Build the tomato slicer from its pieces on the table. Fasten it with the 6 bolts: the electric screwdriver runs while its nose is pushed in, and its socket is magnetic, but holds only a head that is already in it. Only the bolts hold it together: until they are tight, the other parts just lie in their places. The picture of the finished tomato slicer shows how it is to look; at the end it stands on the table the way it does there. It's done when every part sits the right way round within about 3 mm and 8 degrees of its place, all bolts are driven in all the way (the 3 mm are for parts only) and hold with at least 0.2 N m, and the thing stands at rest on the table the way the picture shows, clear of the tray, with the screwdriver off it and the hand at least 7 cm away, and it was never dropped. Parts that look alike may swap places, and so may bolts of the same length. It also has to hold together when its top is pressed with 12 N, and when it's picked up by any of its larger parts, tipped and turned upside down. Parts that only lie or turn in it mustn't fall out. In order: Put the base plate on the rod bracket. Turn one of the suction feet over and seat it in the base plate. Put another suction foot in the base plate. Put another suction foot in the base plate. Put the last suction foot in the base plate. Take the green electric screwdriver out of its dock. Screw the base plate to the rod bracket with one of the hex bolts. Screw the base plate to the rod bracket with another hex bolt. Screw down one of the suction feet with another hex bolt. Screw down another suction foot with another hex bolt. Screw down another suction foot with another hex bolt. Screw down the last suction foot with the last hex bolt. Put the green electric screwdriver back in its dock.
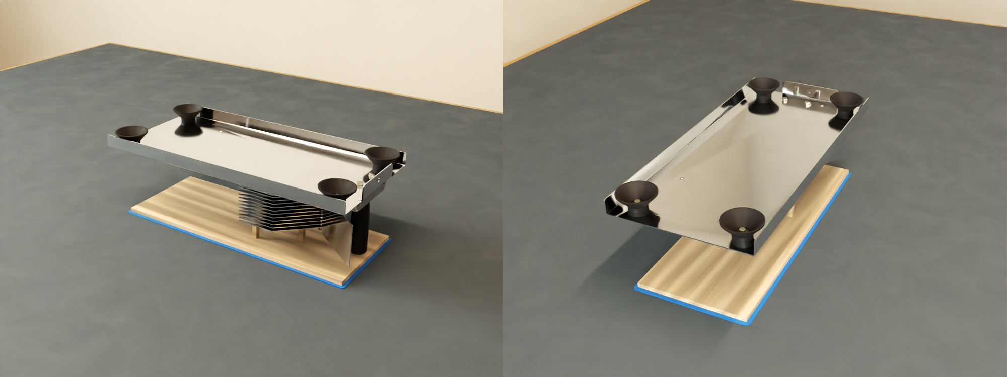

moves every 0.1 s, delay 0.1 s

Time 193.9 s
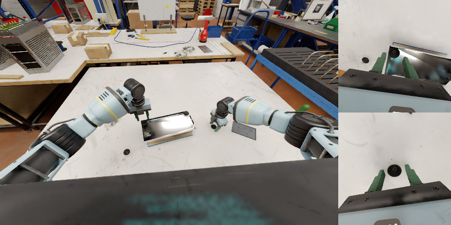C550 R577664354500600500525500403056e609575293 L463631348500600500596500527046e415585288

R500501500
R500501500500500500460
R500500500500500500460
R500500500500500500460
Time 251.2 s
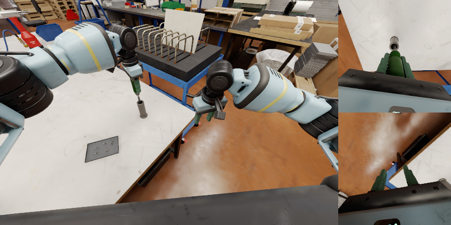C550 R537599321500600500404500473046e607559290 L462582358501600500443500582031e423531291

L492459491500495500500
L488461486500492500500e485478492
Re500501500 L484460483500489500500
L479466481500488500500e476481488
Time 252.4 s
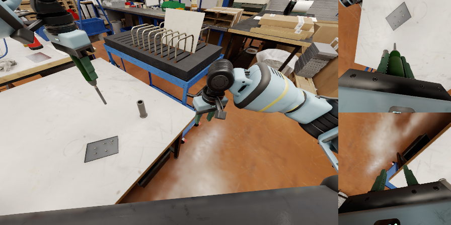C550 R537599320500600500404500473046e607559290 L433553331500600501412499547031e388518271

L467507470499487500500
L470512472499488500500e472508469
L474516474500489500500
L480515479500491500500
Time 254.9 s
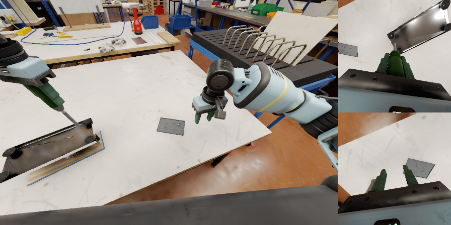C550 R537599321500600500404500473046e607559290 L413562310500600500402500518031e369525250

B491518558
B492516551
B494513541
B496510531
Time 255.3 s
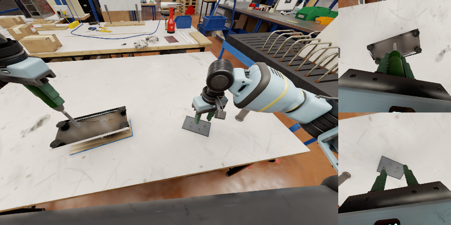C550 R537599321500600500404500473046e607559290 L413562311500600500402500518031e369525250

B497506520
hold
hold
hold
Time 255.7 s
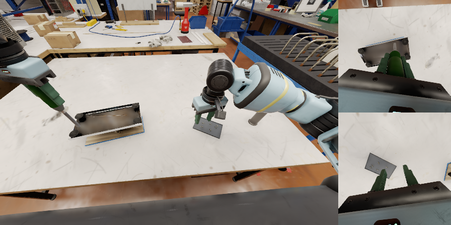C550 R537599321500600500404501473046e607559290 L413562311500600500402500518031e369525251

hold
hold
hold
hold
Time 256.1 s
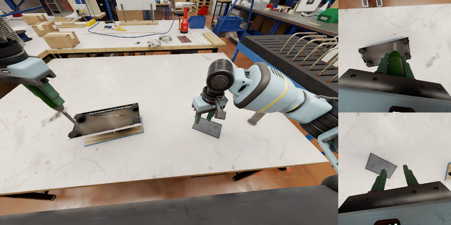C550 R537599321500600500404500473046e607559290 L413562311500600500402500518031e369525250

hold
hold
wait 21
R502503501500501500500
R506507502500502500489
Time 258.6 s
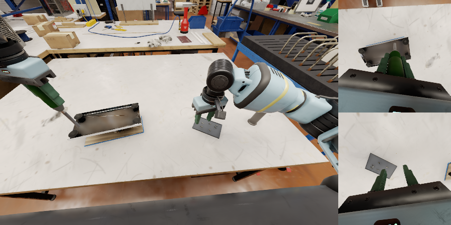C550 R537599321500600500404500473046e607559290 L413562311500600500402500518031e368525250

R513514506500505500500
R519521510500508500472
R524529514500510500500
R528534517500511500473
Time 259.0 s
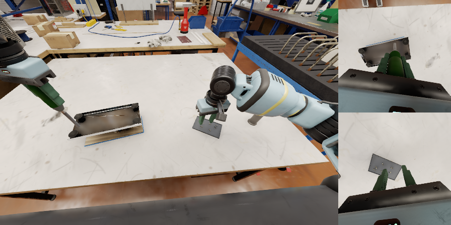C550 R544606324500600500402500482032e610561288 L413562311500600500402500518031e368525250

R528534516500511500500
R524530514500510500500
R517521511500507500500
R510512508500504500500
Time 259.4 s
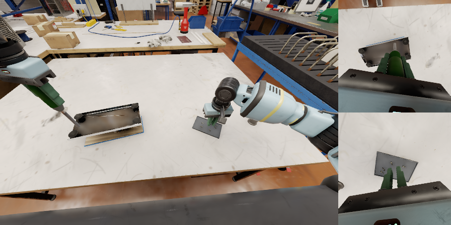C550 R555620331500600499400500498012e615566283 L413562310500600500402500518031e368525250

R505505504500502500500
hold
R500500500
hold
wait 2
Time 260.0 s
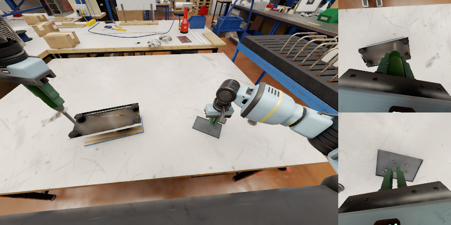C550 R557622332500600499400500501012e615567282 L413562311500600500402500518031e368525250

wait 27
R500501500
R500503500500499500500
R500508500500496500500
R500513501500492500500
R499516501500490500500
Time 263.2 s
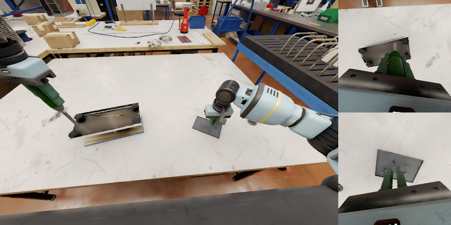C550 R557624332500600499400500498012e615568282 L413562311500600500402500518031e368525250

R499516501501490500500e499502500
R499513500501492500500
R500508500500495500500
R499505500500497500500
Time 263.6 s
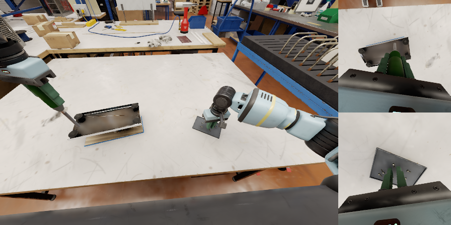C550 R556631333500600500401500484012e614569282 L413562310500600500402500518031e368525250

hold
hold
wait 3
R500501500
hold
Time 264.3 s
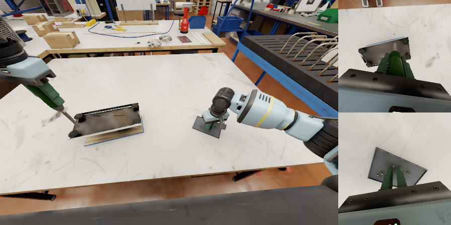C550 R556632333500600500402500481012e614570282 L413562310500600500402500518031e368525250

R500501499
R500502499
R501503500
R501503500
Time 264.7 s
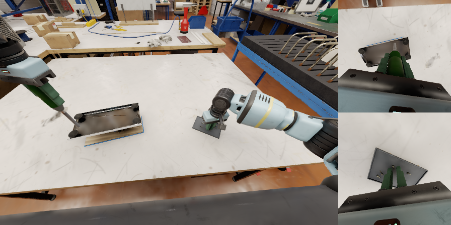C550 R556633333500600500402500481012e614570282 L413562311500600500402500518031e368525250

hold
R500501499
hold
R499502500
hold
R500500500
hold
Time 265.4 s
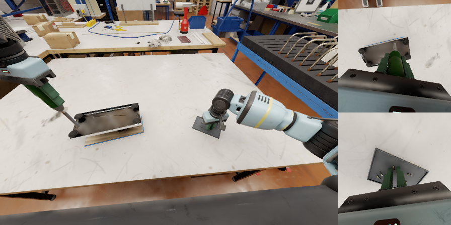C550 R556633333500600500402500481012e614570282 L413562311500600500402500518031e368525251

hold
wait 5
R500500499500500500488
hold
hold
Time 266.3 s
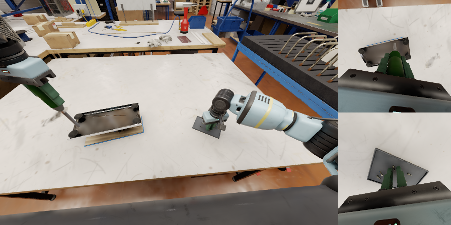C550 R556633333500600500402500481009e614570282 L413562310500600500402500518031e368525250

hold
hold
hold
hold
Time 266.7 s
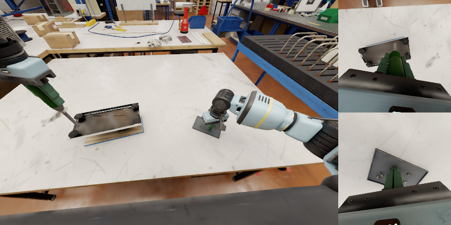C550 R556633332500600500402500481002e614570281 L413562310500600500402500518031e368525250

hold
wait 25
R500497501 L504499501500498500500
R500493501 L509500503500496500500
R498489500498501501500 L519500506500491500500
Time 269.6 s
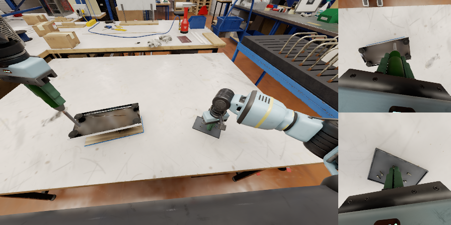C550 R556632333500600500402500481002e614570282 L414562311500600500401500516031e369525251

R494485499496503502500 L529499508500486500500
R485484499491506504500 L539498510500482500500
R476486499486510506500 L545498512500479500500e525488527
R467491498482513507500e472503517 L548499514500478500500
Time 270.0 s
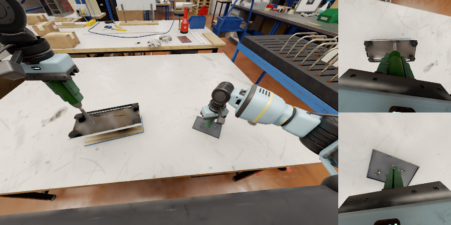C550 R551626332495599490401494489002e612569284 L428562315500600499400500493031e375523259

R461493497480514508500 L549498514501477500500
R459492498480515509500 L548498513501478500500
R460494496479516509500 L548501512500478499500
R461491498479516509500 L549501514501477499500
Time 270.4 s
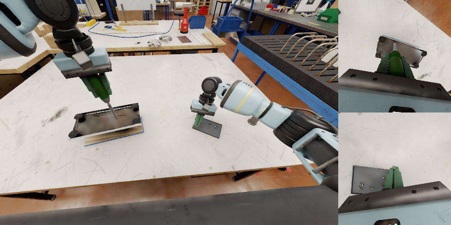C550 R534623331478590463403482515002e598571291 L450562321499600499408499460031e389518271

R461491498478515509500 L548503514501477500500
R460493498478515509500 L547506513500477500500
R459494499479516509500 L545507511500478499500e539496517
R459493500479516509500 L542511509501480499500
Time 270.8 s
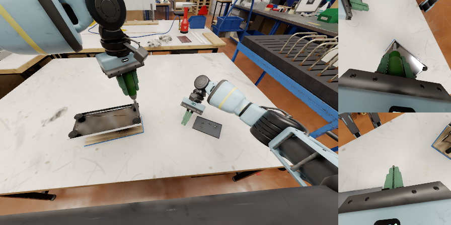C550 R517620330456570444412479543002e583575295 L471564327500600499428499431031e406516282

R459491500479516509500 L537515508501481500500
R460491500479516509500 L526515506500486500500
R461490500479515509500 L515509505500491500500
R463491500480514508500 L507503503
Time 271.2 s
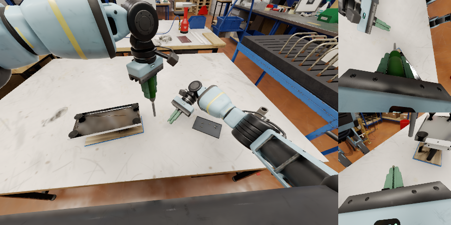C550 R499616330433542439429487569002e569579295 L485570330500600500447500415031e420517287

R468493501483513507500
R476495502487510506500
R485497502491507504500
R493498501
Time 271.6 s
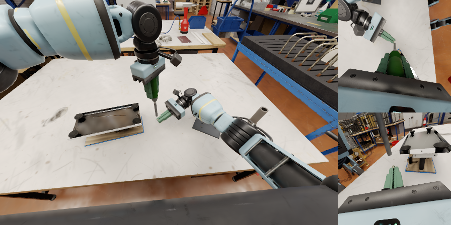C550 R487613331420521443442499581002e560583293 L486570330500600500449500414031e422518288

hold
R499500500500500500500
hold
L500500500500499500500
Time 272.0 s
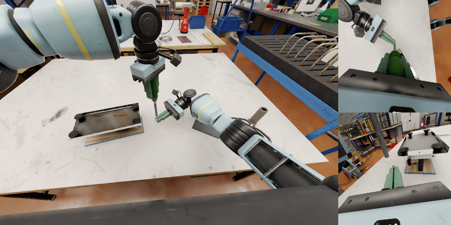C550 R485613331419519444443500582002e559584292 L486570330500600500449500414031e422518288

hold
hold
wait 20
L499500500
L499502500
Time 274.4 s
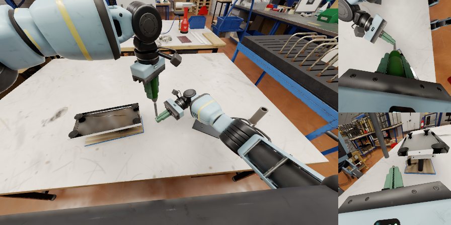C550 R485613331419519444443500582002e559583292 L486571330500600500449500414031e422518288

L499505502
L498508503
L497510503
L497511503e498503500
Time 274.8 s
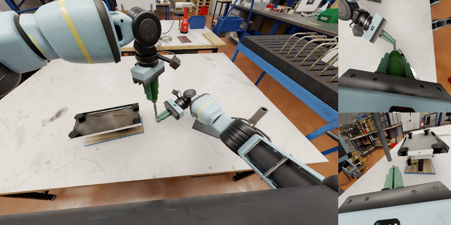C550 R485613331419519444443500582002e559583292 L485574331500600500449500414031e421519288

Re504500501 L498509502
R501499500 L500505500
L500502499
L500502499
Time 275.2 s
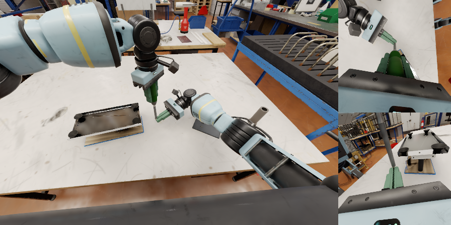C550 R485612331419519444443500582002e560583293 L485577332500600500449500414031e421520288

hold
hold
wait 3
L500500499500502500500
L500501499500505500500
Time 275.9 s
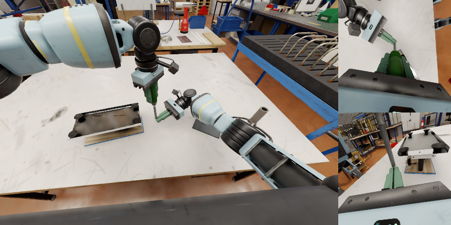C550 R486613331419519444443500582002e560583293 L485577332500600500450500414031e421520288

L501501499500510500500
L501501499500518500500
L501501500500522500500
L501500501500519500500
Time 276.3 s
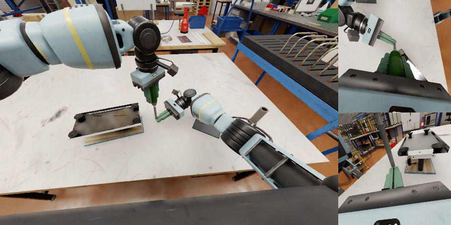C550 R486613331419519444443500582002e560583293 L485577331500600500436500423031e421521289

L501500501500516500500
L501500501500516499500
L501500502500520499500
L500500502500526500500
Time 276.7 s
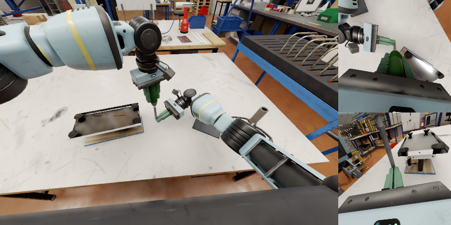C550 R486612331419519444443500582002e560583293 L485577332500600500417500444031e421523289

L500500501500530500500
L500500500500531500500
L500501500500527500500
L501501500500520500500
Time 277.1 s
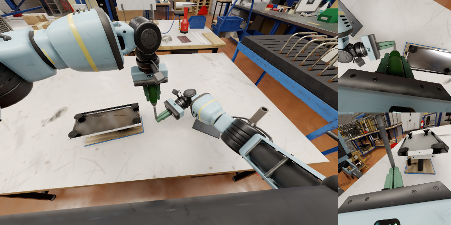C550 R485612331419519444443500582002e560583293 L485578332500600500401500484031e421525290

L501501500501515500500
L501501500501514500500
L501500500500506500500
L500500500500493500500
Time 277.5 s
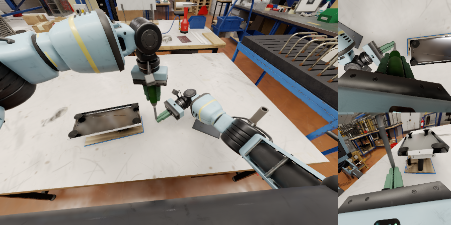C550 R486613331419520444443500582002e560583293 L486578332500600500401500511031e421527290

L500500500501482500500
L499501500501473500500
L499501500500469500500
L498500500500468500500
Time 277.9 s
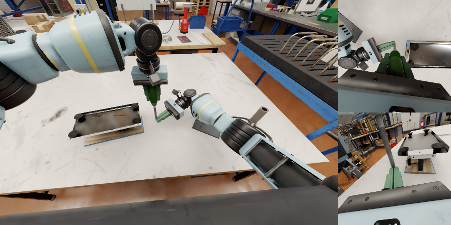C550 R486613331419520444443500582001e560583293 L486578332500600500401500487031e421527290

L499500500500468500500
L499501499501469500500
L499501499501469500500
L499500499500470500500
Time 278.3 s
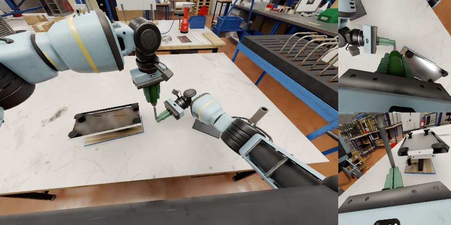C550 R486613331419520444443500582001e560583293 L485578332500600500419500442031e421526290

L499500500500480500500
L500500500500497500500
L500500500500507500500
hold
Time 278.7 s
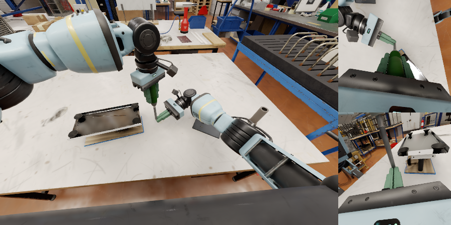C550 R485613331419519444443500582001e560583293 L485578332500600500437500422031e420526290

hold
hold
hold
Le508571508
hold
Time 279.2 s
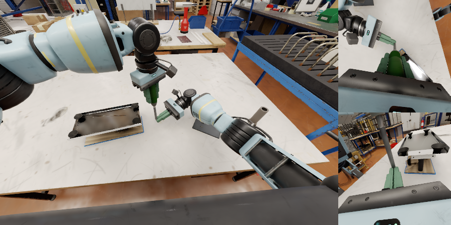C550 R485613331419519444443500582001e560583293 L485578332500600500434500425031e420526290

hold
R499500500
hold
hold
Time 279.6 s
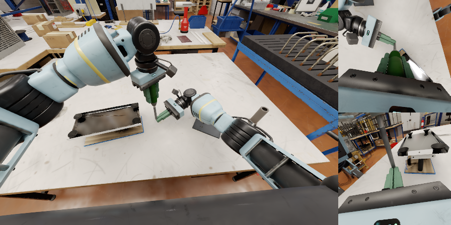C550 R486612331419520444443500582001e561583292 L485578332500600500434500425031e422544292

hold
hold
L500500500
hold
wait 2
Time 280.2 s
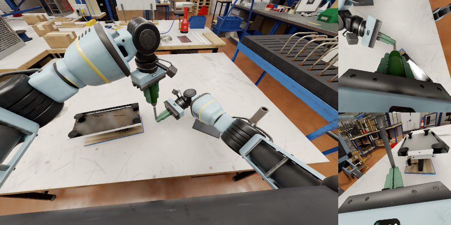C550 R485612331419519444443500582001e560583293 L485578332500600500434500425031e422544292

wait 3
R500500500500500501514
R500500500500500500511
hold
R500500500500500500500
hold
